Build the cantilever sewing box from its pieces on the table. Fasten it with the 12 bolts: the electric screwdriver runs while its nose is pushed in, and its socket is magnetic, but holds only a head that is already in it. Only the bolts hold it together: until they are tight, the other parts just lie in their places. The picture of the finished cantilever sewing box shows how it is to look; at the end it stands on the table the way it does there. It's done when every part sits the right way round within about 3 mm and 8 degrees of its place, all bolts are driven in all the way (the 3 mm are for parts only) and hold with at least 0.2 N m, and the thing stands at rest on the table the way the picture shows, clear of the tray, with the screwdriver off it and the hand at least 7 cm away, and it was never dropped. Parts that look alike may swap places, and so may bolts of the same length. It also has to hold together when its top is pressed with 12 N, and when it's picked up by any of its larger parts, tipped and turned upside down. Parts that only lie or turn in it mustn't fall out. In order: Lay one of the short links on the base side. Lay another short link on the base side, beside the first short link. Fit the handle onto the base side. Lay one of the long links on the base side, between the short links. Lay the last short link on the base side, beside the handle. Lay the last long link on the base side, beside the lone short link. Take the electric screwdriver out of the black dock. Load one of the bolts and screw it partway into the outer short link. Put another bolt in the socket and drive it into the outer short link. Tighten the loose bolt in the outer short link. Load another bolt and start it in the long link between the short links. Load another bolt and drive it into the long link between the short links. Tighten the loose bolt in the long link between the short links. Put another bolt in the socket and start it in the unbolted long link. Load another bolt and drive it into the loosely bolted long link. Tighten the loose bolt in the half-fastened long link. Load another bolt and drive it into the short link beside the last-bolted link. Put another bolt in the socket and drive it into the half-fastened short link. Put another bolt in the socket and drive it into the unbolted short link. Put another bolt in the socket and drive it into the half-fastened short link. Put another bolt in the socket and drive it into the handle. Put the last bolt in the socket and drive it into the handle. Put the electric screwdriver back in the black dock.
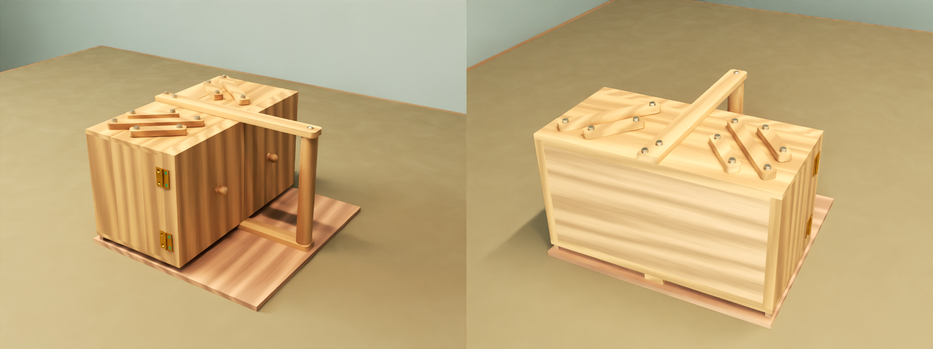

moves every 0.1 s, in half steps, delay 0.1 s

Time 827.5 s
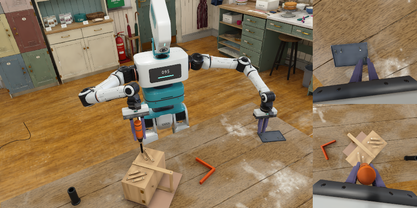C532 R465703490506597476402500479037e395662534 L651764560500600500401500489018e631673630

hold
R500500500
R500502500
R500502500
R500502500
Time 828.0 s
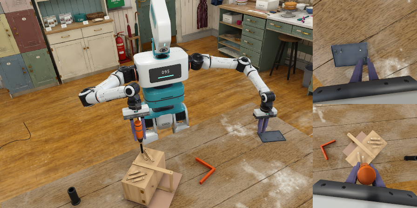C532 R465704490505597475402500479037e395662534 L651764560500600500401500489018e631673630

R500502500
hold
hold
hold
hold
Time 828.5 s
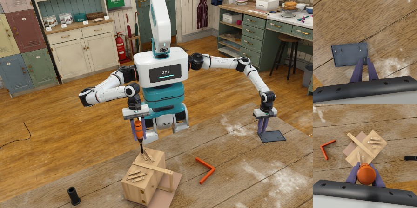C532 R465704490505597475402500479037e395662534 L651764561500600500401500489018e631673630

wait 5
R499504499
R499508499
hold
R500508497
R500508497
R501510499
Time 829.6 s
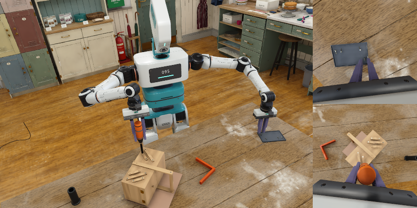C532 R466704490505597476402500479037e395663534 L651764561500600500401500489018e631673630

R499510499
hold
R499510499
hold
R499510499
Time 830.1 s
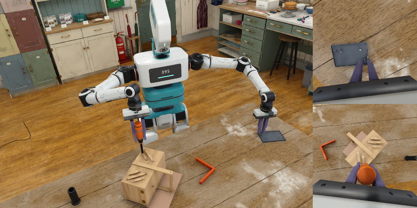C532 R465705490506597475402500479037e395663534 L651764561500600500401500489018e631673630

hold
R500512497
hold
hold
hold
